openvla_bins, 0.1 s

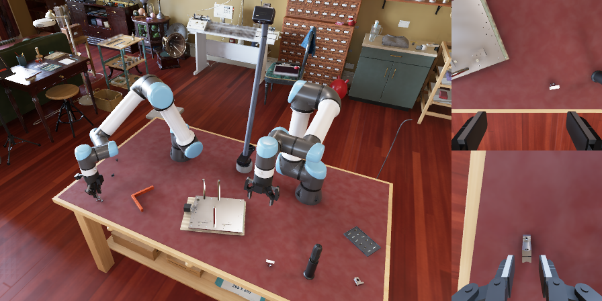R -692 224 1630, -2 79 61, 20 -60 78, 29. L 146 205 1278, -3 80 60, 91 27 -32, 85. Camera 1252, 2 -79 -61

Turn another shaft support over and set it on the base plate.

128 129 129 128 128 128 86 128 128 128 128 128 128 255
